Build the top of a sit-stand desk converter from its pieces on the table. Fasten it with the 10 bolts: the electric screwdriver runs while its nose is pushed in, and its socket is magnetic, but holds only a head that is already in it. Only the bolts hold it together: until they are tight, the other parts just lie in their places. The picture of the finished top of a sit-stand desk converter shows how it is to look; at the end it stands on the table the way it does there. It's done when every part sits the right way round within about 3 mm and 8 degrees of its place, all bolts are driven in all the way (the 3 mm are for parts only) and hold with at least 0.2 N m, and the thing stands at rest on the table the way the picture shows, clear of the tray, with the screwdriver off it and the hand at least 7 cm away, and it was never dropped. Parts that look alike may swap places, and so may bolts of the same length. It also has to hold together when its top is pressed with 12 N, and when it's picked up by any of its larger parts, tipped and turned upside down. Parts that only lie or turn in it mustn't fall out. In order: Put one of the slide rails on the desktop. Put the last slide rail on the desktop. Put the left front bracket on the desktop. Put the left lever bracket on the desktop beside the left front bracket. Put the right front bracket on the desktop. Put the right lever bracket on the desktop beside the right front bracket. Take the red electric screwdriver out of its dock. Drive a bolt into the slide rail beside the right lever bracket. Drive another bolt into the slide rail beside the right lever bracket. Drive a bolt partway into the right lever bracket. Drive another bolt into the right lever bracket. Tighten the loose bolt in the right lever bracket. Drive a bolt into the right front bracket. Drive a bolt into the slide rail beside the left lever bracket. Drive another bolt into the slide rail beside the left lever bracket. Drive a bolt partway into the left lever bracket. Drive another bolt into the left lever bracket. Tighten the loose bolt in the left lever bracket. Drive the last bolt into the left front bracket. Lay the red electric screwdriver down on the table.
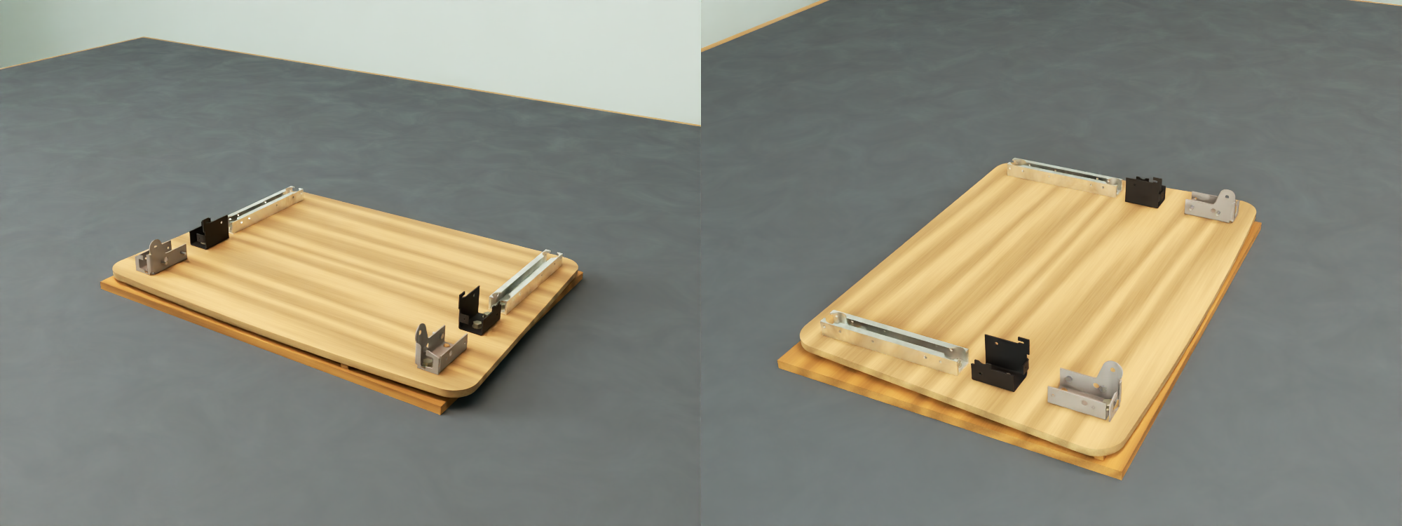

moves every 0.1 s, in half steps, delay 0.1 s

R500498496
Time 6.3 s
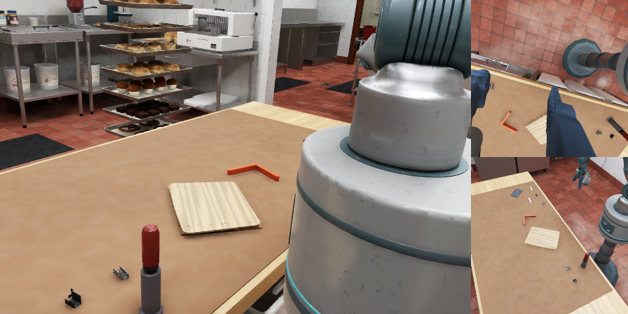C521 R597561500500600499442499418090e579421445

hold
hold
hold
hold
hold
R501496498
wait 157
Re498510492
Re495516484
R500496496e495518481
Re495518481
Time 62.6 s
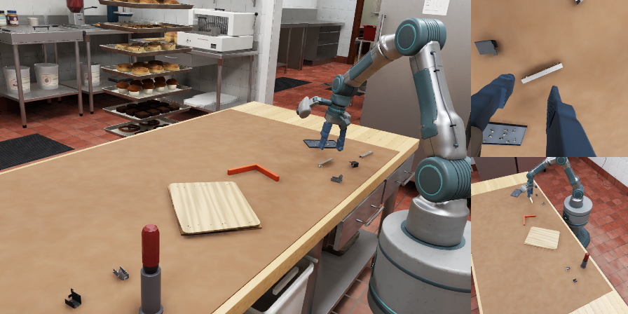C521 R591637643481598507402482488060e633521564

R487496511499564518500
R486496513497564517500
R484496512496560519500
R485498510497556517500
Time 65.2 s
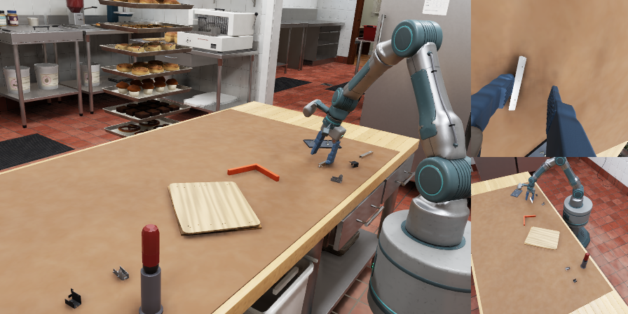C521 R586645648473593523430464561060e631522566

R485492510
R485490510
R487490507
R492484502
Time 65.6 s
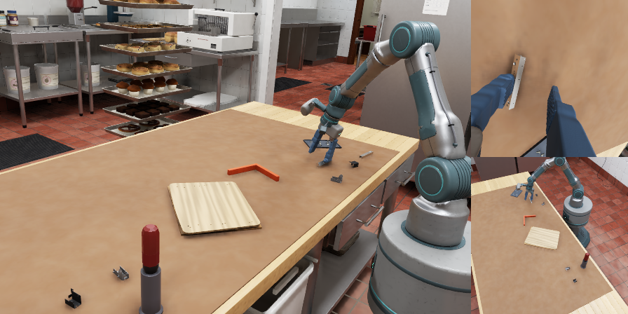C521 R584644650473594523429465562060e630523567

R498476499
R504476497
hold
hold
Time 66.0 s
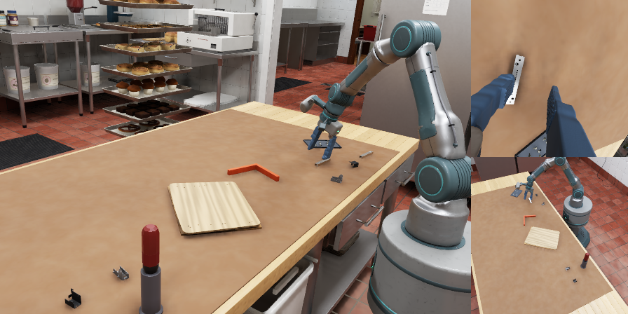C521 R583641651472593524430464561060e630522566

hold
hold
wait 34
R503502495
R509512491500502500500
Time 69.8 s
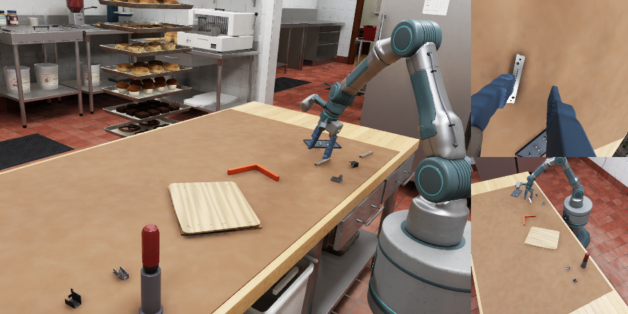C521 R583641651472593524430464561060e631522566

R511522492500504500500
R507526495
R501522498
R496512500
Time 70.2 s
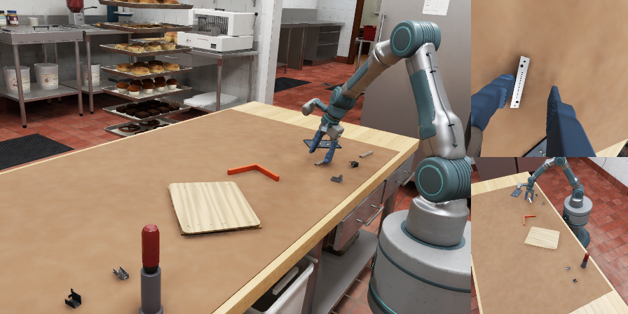C521 R585645650473593524431464562060e630523567

R494502503
R493494505
R493490505
R494486503
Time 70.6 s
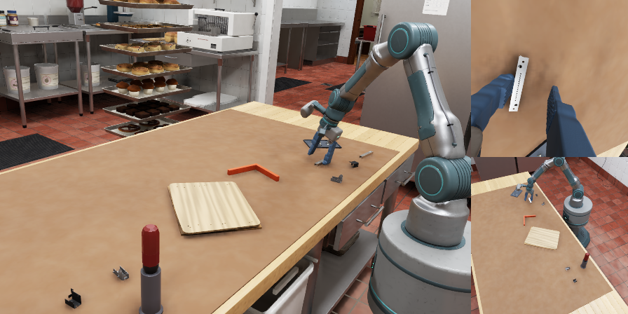C521 R583647651473593524431464562060e629524569

R494486503
R493488505
R490490506
R489492508
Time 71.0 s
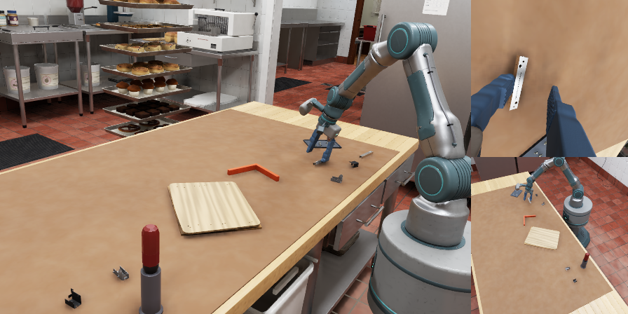C521 R582645652473593524431464562060e629524568

R490492506
R493490505
R496484503
R499478497
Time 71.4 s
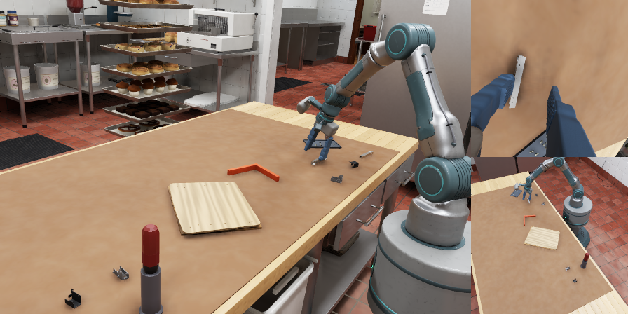C521 R580643654473593524431464562060e628525569

R502478497
hold
R501496498
hold
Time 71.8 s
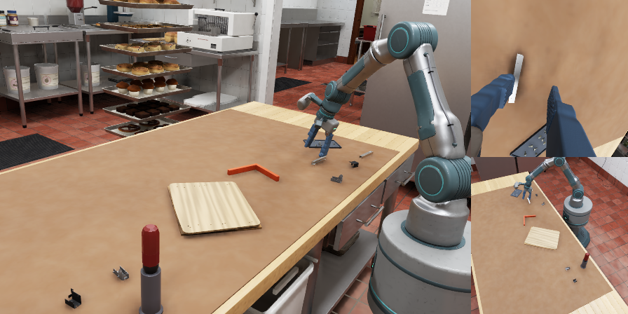C521 R580640654473593524431464562060e629524567

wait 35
R501494498
R502486497501496498500
R503480495503486495500
R507480492503468490500
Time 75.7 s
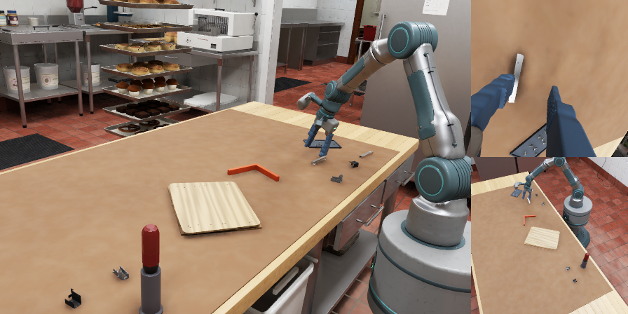C521 R580639654473593524430464562060e629523567

R511484488502452485500
R513492484504440481500
R514496483504436481500
R514498483502436480500
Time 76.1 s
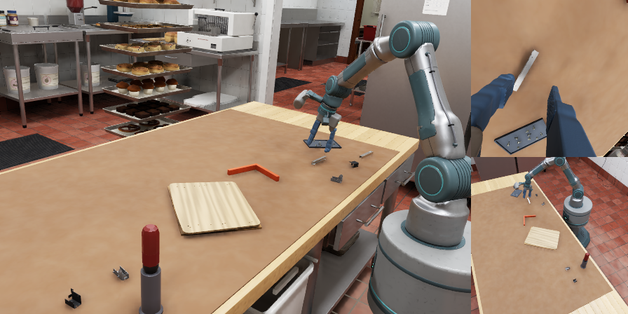C521 R582637652476595517411471535060e630523567

R516498484501436482500
R513498484500436484500
R515498485500436484500
R514498483499434486500
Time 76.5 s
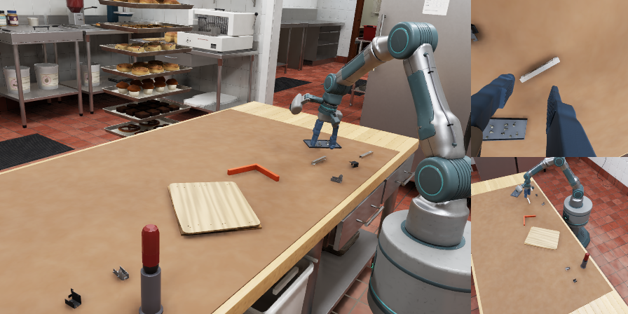C521 R585637649482598508402483488060e629524568

R514498483498434487500
R514498483496436486500
R514498483495434488500
R516498484492432489500
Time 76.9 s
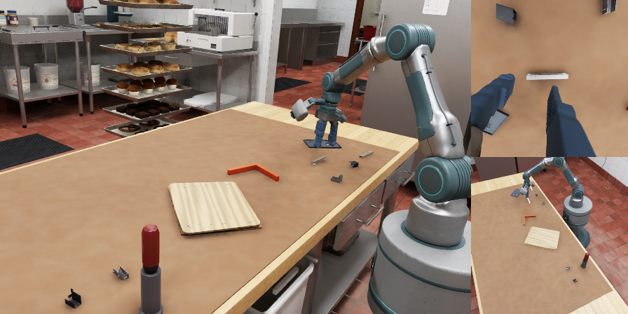C521 R588637646490600500418492443060e628525570

R518498485492430489500
R516496484491432491500
R517496482490434492500
R518498485489436491500
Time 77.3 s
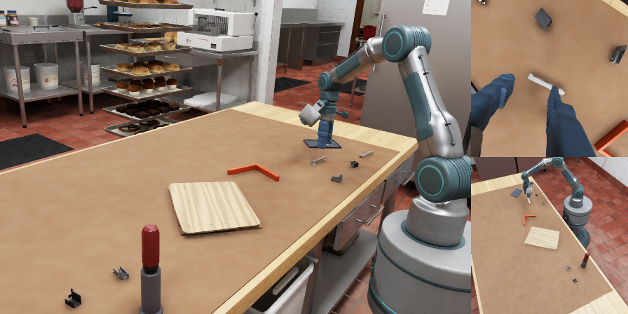C521 R592637643500600492456492411060e627527571

R515498485488438493500
R515498485485438494500
R516496484485438494500
R516496484484440496500
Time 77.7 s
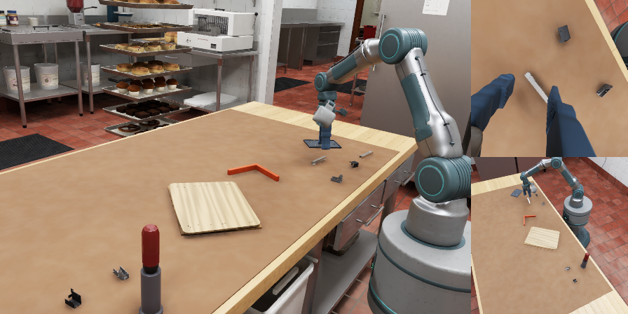C521 R595636640509598484501484401060e625529573

R516496484483440497500
R517498486481440496500
R515498485481442496500
R514500487480446498500
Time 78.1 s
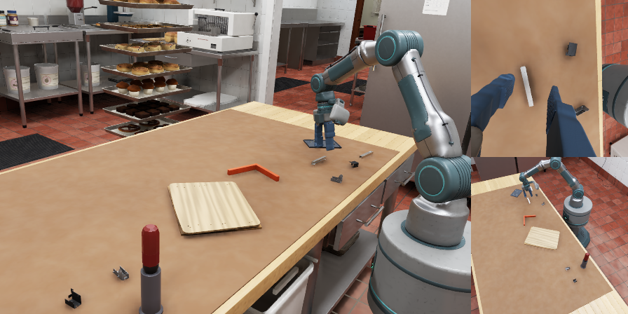C521 R598636637520596478543472414060e623531575

R513502489482454499500
R509504491489472499500
R503504495497486498500
R502502497
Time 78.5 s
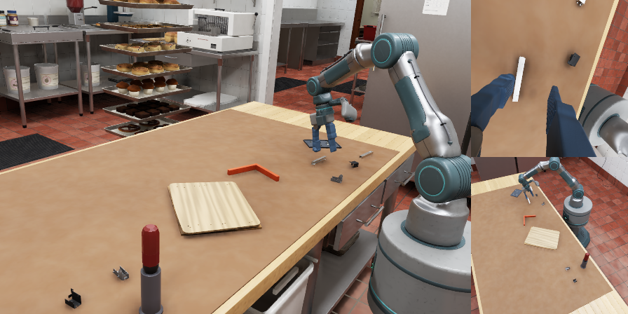C521 R601637636528593474568462437060e621533576

hold
R501498498500500500500
hold
hold
hold
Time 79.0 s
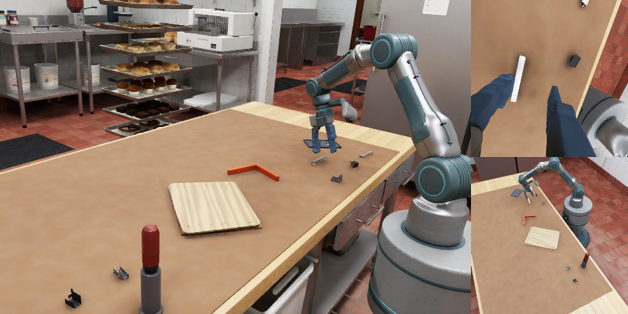C521 R601638636529592475569461439060e620533577

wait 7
R499506497
R498518495
R498528495
R500530496
R503524495
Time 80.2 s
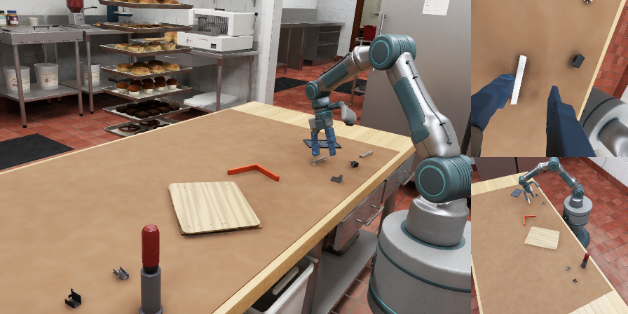C521 R601642635529592475569461439060e620534578

R507516492
R509504491
R510494490
R510488490
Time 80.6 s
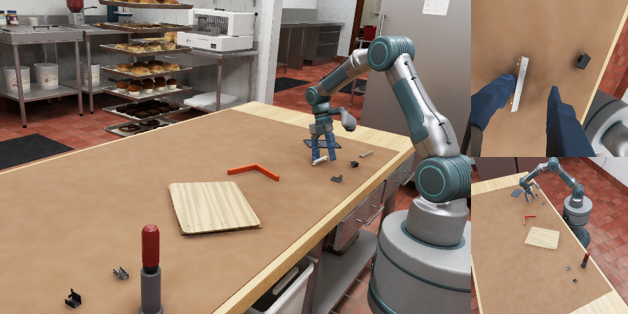C521 R602646634529592475569461439060e620535579

R510486490
R510486490
R509486489
R504482493
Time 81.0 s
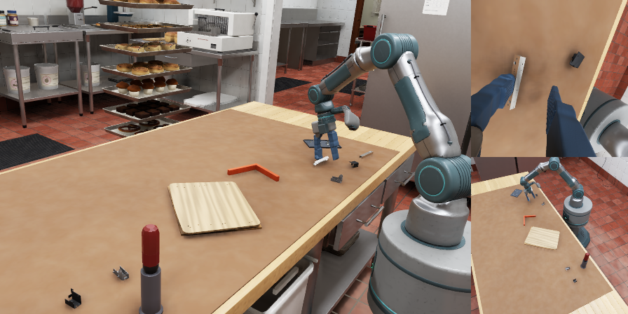C521 R604644633529592475569461439060e621533577

R498478499
R497482501
hold
hold
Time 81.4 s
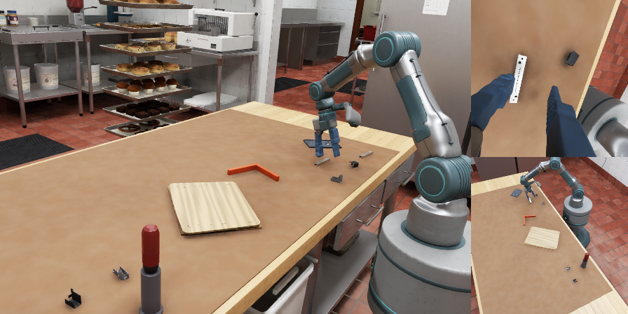C521 R604640632529592475569461439060e622531575

hold
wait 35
R500502500
R499512502
R499522502
